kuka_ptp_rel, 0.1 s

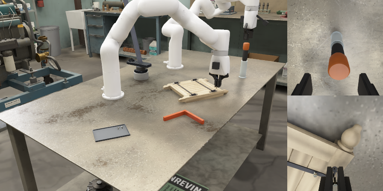R joints 40 34 -4 95 -5 53 -47, 543 5 76, 4 -11 -99, 100 -4 4, 6. L joints 106 -58 -75 100 -56 97 -149, 556 384 271, 0 0 -100, -2 -100 0, 62. Camera 1088 -1303 596, -58 71 -39, 78 62 -3

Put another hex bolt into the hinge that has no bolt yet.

R: PTP_REL {A1 0.02, A2 0.37, A3 0.03, A4 -0.11, A5 -0.01, A6 -0.25, A7 0.08}
R: GRIP(0.0)
